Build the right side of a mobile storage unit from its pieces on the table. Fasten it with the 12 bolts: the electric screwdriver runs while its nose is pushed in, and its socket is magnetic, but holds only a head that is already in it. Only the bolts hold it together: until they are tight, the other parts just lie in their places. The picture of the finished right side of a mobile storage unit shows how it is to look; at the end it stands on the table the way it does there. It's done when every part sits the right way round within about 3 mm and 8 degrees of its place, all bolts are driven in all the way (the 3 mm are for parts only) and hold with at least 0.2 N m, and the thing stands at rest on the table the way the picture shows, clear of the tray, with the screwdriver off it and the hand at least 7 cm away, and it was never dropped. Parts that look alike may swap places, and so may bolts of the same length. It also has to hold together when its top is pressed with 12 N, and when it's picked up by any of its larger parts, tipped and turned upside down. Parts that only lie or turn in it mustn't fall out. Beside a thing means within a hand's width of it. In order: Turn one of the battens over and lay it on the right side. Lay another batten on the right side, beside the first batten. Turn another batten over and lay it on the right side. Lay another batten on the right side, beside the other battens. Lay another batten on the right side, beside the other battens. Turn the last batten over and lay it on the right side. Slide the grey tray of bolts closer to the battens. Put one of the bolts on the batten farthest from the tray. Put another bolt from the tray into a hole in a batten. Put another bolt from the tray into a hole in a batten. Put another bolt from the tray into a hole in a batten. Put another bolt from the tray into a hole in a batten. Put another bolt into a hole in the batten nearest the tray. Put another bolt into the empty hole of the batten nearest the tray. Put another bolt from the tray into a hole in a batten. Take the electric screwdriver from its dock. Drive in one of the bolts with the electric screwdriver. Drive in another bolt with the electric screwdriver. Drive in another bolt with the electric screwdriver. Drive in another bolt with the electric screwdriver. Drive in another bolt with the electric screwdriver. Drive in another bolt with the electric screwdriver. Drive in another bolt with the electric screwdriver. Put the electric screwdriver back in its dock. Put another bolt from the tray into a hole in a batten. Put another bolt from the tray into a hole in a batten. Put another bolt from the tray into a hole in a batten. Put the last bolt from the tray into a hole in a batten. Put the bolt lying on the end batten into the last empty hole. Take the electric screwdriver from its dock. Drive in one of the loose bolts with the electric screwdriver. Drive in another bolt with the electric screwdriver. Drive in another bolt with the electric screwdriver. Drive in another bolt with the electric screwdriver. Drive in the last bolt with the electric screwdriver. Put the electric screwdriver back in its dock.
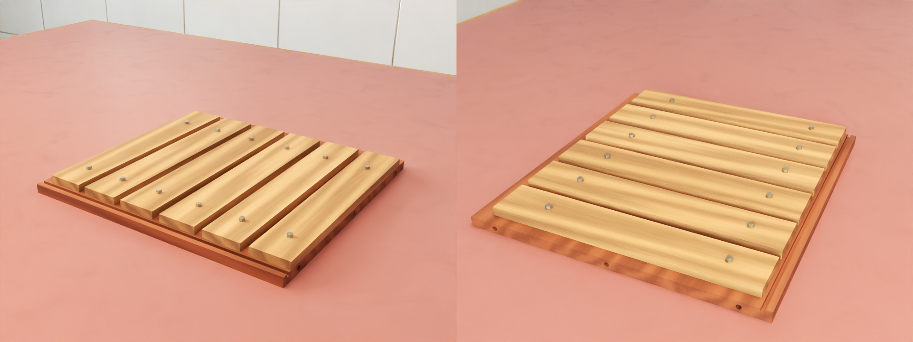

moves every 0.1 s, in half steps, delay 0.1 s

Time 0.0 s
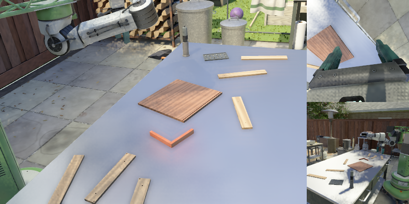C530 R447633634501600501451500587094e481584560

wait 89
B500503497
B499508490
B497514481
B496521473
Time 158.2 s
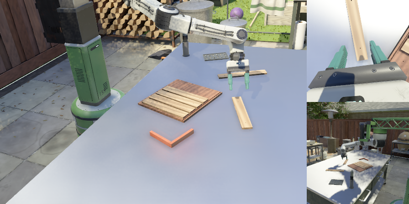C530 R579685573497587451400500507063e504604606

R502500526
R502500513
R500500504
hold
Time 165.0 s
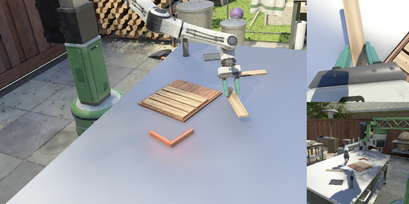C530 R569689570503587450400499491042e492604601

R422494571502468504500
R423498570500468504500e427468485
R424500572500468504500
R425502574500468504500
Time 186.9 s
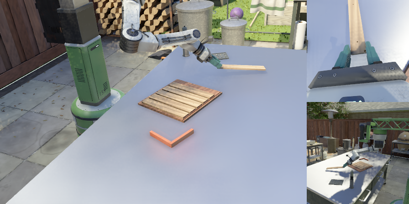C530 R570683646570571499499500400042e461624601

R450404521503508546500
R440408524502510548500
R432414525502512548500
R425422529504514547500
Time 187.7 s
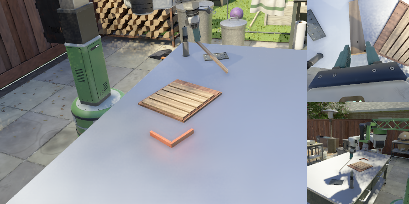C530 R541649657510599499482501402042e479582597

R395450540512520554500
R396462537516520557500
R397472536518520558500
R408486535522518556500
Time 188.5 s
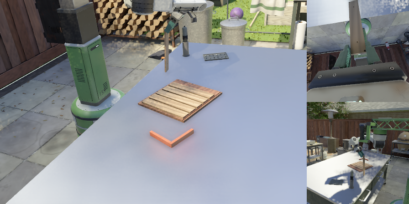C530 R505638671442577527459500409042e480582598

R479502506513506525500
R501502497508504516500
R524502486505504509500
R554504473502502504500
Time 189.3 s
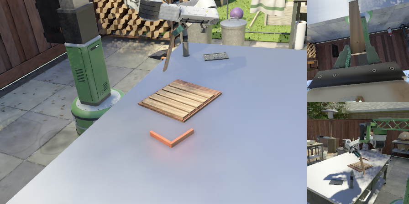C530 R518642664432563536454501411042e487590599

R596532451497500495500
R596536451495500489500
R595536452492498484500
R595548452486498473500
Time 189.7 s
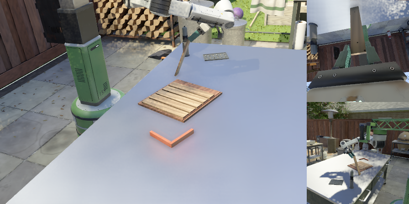C530 R538648653434567535454501411042e500587603

R593558453482500464500
R587570456477500455500
R580582459474500448500
R567594464472500445500e482520491
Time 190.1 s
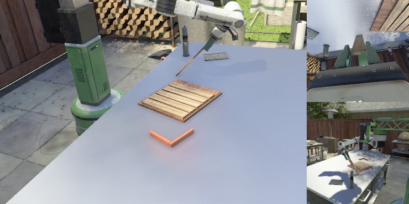C530 R556661644453585524455501411042e507589606

R556602469471500443500
R548602476474500448500
R540598482478500457500
R528594488485500470500
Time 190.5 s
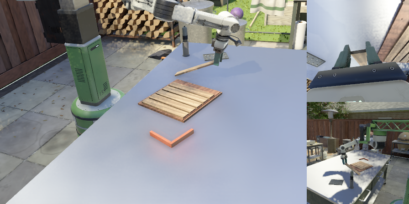C530 R567682638486599507455500411042e504594604

R519582493489500479500
R511568495494500488500
R505556497
R504540498
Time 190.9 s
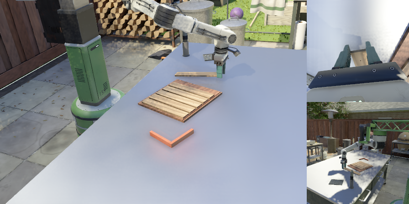C530 R571698636499600501454500411042e504602605

R503526501499500498516
R500514500
R500506500
hold
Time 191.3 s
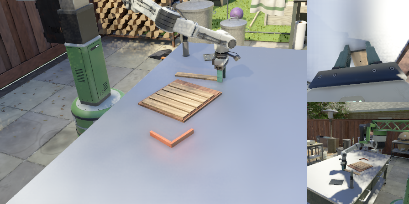C530 R571703636499600500454500411042e505606606

hold
hold
hold
hold
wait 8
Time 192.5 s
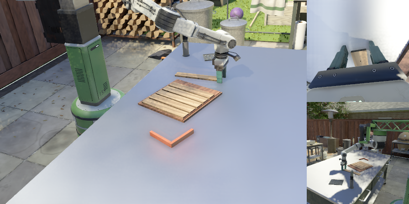C530 R571703636499600500454500411058e505606606

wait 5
R495496503
R486488507
R466486517
R441490530
R425494538
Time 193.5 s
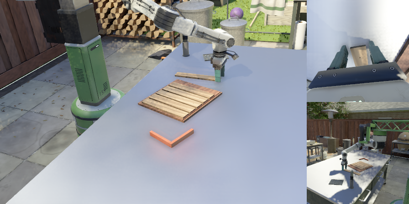C530 R566702639499600500454500411058e501603604

R423498539
R429500536
R441502530
R457502522
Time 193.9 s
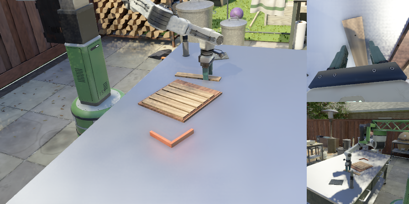C530 R553701646500600500454500411058e496601602

R471506514
R484506508
hold
hold
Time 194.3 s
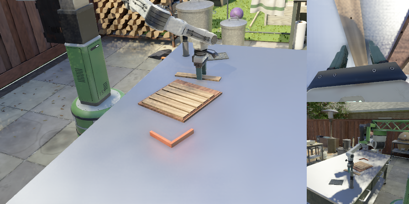C530 R546702649500600500454500411058e494601601

R500498500500498500480
hold
R500500500500500500500
R500500500
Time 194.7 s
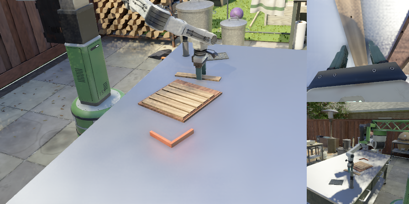C530 R546702649499600500455500411058e494601601

hold
hold
hold
R500498500500500500493
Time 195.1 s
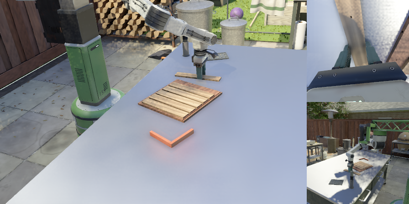C530 R546702649499600500455500411042e494601601

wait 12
R498488501
R500474500
R497454490500502500500
R494444476498506501500
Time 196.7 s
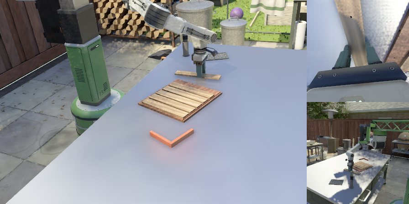C530 R546699649500600500455500411042e494599601

R489450447496512502500
R488464423496518504500
R484480407496522504500
R484492407496522504500
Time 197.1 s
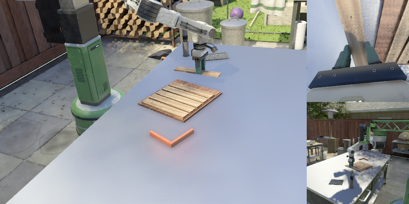C530 R543689636498600498446497416042e486591598

R483500414495520503500
R486504424495518503500
R487508439495514503500
R491512455497510504500
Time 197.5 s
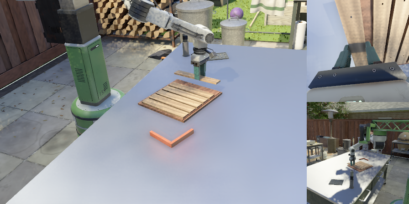C530 R540690619495600495435493425042e478589597

R496516475498506501500
R499516489
R499512498
hold
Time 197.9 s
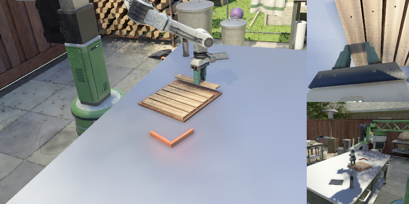C530 R539693615494600494432492427042e476591597

hold
hold
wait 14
R500508500
R500518500499500503500
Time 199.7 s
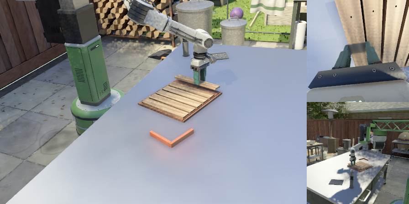C530 R539693615494600494432492427042e476591596

R500524500
R500520500
R500516500
R500512500
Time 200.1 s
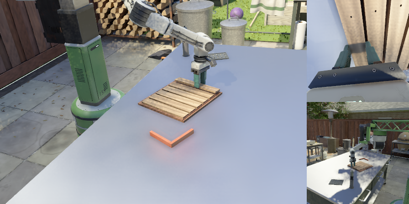C530 R539698614493600494432490427042e478594597

hold
hold
hold
hold
hold
hold
hold
hold
hold
hold
hold
hold
hold
hold
hold
hold
R501500502
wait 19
R500500500500500500515
R500500500500498500509
hold
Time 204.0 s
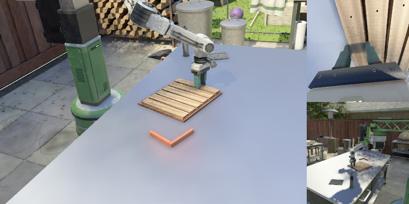C530 R539699615493600494432491427042e478595597

R500500500500500500500
hold
hold
R500494500
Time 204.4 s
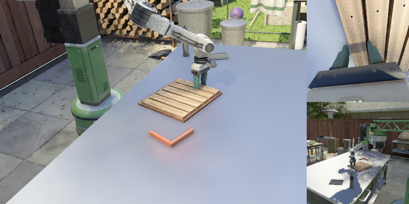C530 R540699615493600494433491427051e478595597

R500486500
R498486501
R499492503
hold
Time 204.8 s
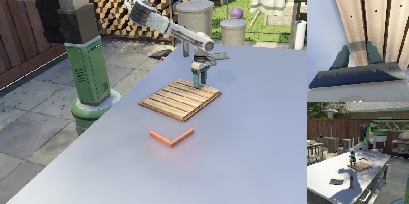C530 R539697615493600494433491427051e478594597

hold
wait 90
R500492500
R500480500
R505470511502498499500
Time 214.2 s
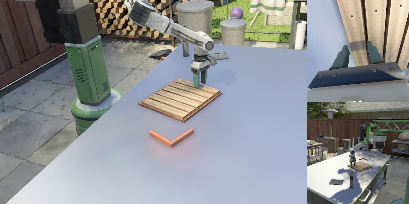C530 R540696615493600494433491427051e478593597

R511468530502494499500
R519474555502488499517
R529480579502482499500
R535486595502480499500
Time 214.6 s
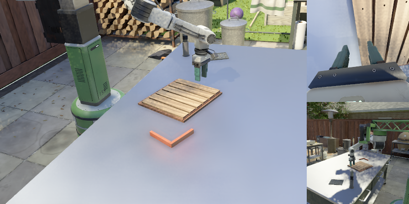C530 R543690623494600495437492423051e480590597

R537492600502478499500
R536498598502478499500
R536498598502480499500
R535498601504480498500
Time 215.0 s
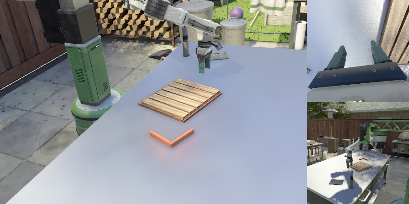C530 R550689643496600495450493414068e495590601

R535500601504478498500
R535500601502478499500
R537500600502478499500
R537498600504478498500
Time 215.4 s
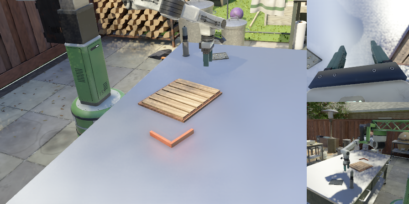C530 R558689665497600496464495407068e511593608

R535498601504478498500
R534498602502478499500
R535500601502480499500
R535502601504480498500
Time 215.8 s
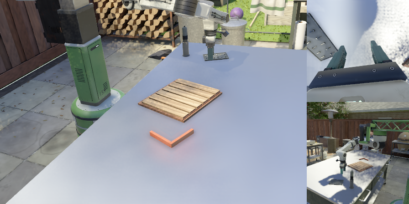C530 R566689686498600497479497402068e527597620

R535504601504478498500
R535506596504478498500
R533508587502482499500
R527514571502486499500
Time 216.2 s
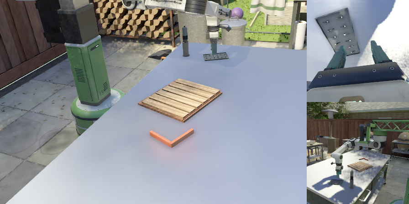C530 R573690706499600499494499400068e541600635

R519520555502488499500
R511522535502492499500
R505522515
R502516504
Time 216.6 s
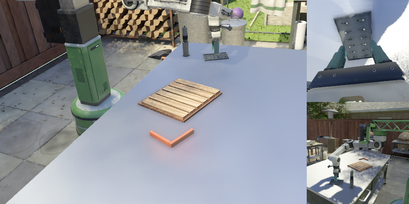C530 R577694717499600500501500400068e547605646

R500508500
hold
hold
hold
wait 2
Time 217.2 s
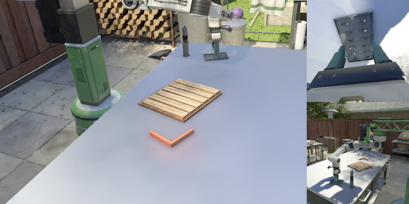C530 R577696717499600500501500400068e547606647

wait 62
R500500500
R501510502500502500500
R501520502500504500500
R501526502
R500526500500502500500
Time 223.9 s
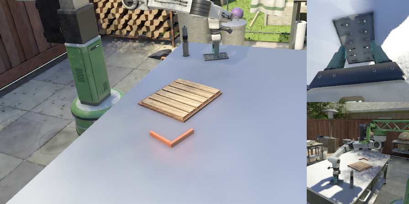C530 R577699717499600500500500400068e547607647

R500520500
R500514500
hold
hold
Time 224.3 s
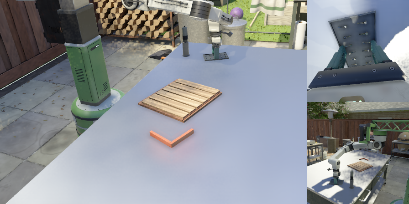C530 R577703717499600500499500400068e547610648

hold
hold
R500500500500500500506
hold
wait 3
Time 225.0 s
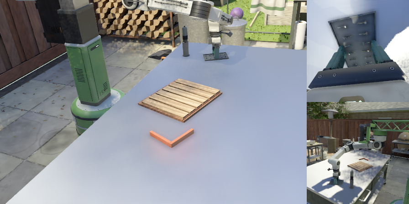C530 R577703717499600500499500400071e547610648

hold
R500500500500500500510
hold
R500498500
R500496500
R500494500
R500490500
R500486500
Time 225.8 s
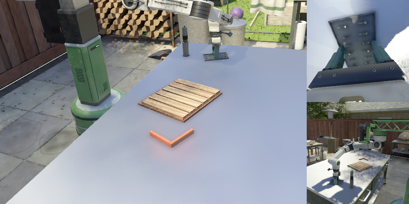C530 R577703717499600500499500400073e547610648

R500482500
R500482500
R500486500
hold
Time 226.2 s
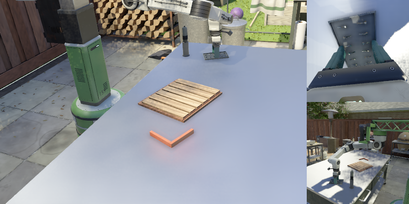C530 R577701717499600500499500400073e547609648

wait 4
R497494499
R494494492500494500500
R491494482500488500500
R485494470500482500500
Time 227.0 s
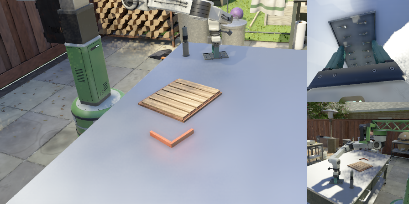C530 R576701716499600500502500400073e546609647

R477494458500474500500
R470494441500466500500
R467494431500458500500
R464494424500454500500
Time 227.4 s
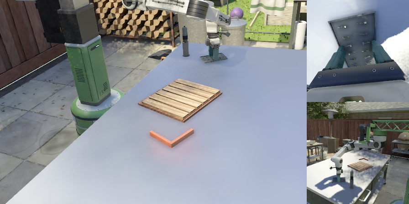C530 R571701706499600500523500403073e542607639

R461494423500454500500
R460494422500454500500
R461494423500454500500
R463494422500454500500
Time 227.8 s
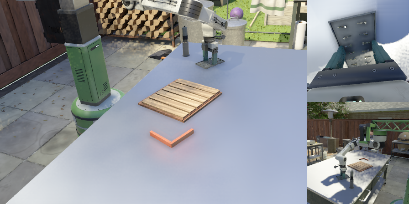C530 R564701689500600500555500416073e533602626

R462494425498454501500
R465494430498458501500
R470494441501464502500
R476496452501472502500
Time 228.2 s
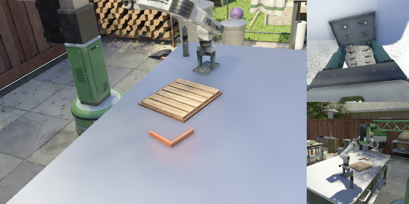C530 R556701674500600499578499438073e522597616

R480498461500478500500
R486502473500484500500
R492504484500490500500
R496506493
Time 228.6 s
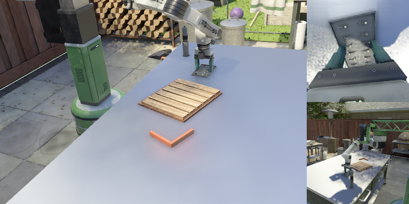C530 R552702667500600500587500451073e515595611

R496506497
hold
hold
hold
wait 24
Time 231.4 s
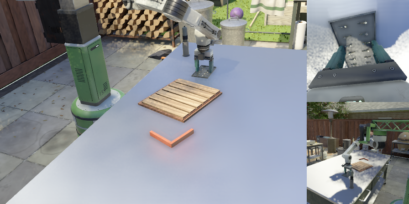C530 R552703667500600500588500452073e515596611

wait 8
R497502499498500501491
hold
hold
hold
hold
R500502500500500500500
R500502500500500500504
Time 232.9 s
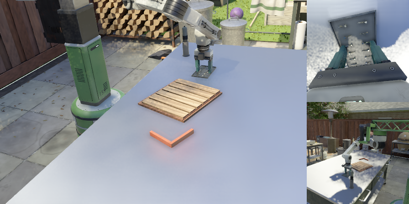C530 R552703667500600499587500452064e515596611

R500498500
R500492500
R500480500
R500468500
